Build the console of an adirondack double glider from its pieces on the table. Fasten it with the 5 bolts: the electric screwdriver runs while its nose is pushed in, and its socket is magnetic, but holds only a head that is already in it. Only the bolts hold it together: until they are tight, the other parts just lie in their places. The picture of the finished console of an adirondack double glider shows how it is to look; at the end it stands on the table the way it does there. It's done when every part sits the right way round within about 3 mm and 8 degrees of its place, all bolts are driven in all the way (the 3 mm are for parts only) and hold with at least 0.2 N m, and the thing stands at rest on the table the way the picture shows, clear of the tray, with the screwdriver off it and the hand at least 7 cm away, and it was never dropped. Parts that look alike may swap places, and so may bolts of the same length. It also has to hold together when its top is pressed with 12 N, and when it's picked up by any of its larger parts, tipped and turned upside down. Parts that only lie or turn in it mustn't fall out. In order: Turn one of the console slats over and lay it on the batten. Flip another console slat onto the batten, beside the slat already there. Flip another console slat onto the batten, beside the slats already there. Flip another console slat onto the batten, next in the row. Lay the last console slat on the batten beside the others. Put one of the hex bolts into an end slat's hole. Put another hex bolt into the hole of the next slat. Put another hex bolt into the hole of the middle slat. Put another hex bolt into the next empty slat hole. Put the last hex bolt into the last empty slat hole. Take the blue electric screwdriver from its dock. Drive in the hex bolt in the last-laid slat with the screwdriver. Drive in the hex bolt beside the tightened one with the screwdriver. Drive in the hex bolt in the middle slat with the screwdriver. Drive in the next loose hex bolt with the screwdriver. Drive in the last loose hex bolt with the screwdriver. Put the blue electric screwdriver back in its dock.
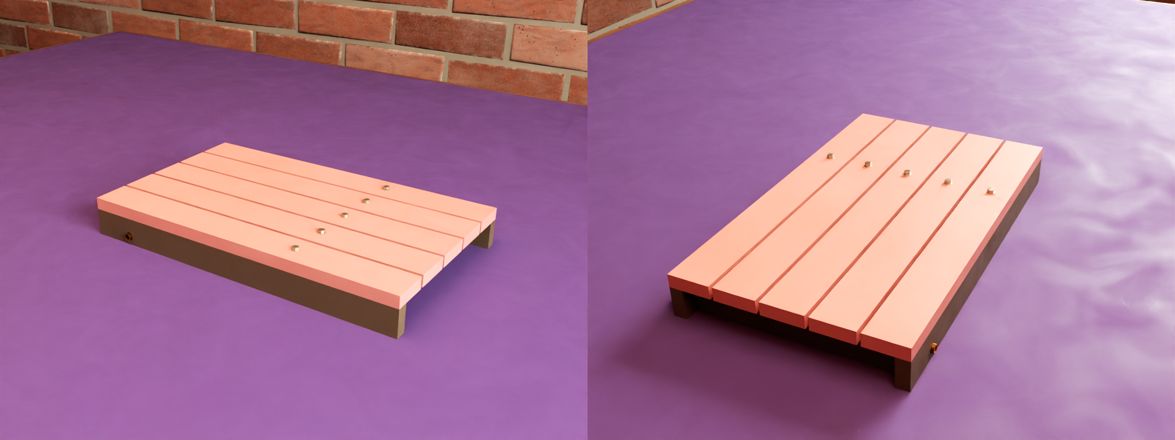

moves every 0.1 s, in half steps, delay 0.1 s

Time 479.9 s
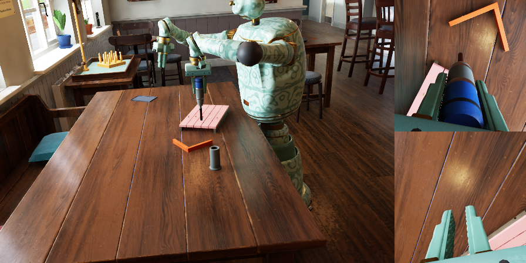C523 R442604736480598493576519562016e486580797 L493613634500600499400500504035e537561580

L484508604500518500500
L483508602502516501500
L483508602502516501500
L484506601502518501500e450512580
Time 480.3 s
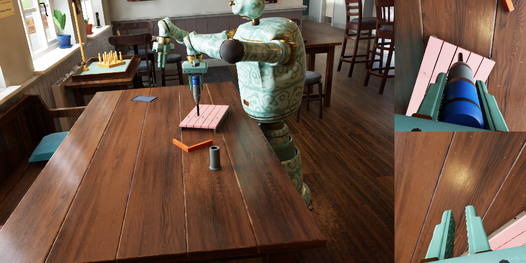C523 R442604736480598493576519562016e486580797 L490615653500600499401500515035e527561591

L486506598502518501500
L490504580502514501500
L492504557500508500500
L493500530500504500500
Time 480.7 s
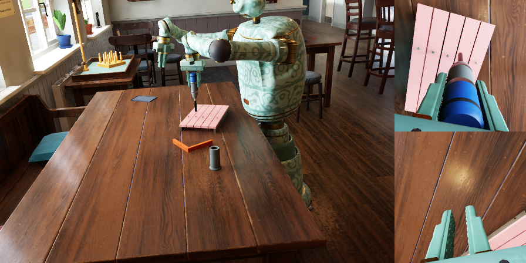C523 R442604737480598493576520562016e486580797 L487617673500600500404500527035e517563607

hold
hold
L503496500502500501500
hold
